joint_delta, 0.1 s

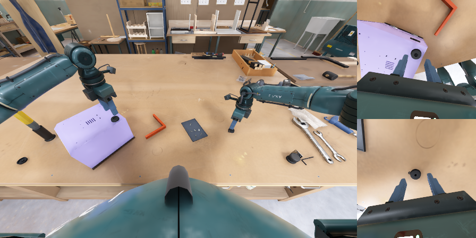R joints 89 40 -115 70 -81 66 -28, 551 -307 56, 0 0 -100, 82 -57 0, 55. L joints 76 52 -65 96 83 -104 9, 483 285 218, 0 -1 -100, -53 -85 1, 44. Torso joints 380. Base. Head 0 46. Camera 110 0 549, 69 0 -72, 0 -100 0

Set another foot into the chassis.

R498500497500500496641500 B500500500 E500499
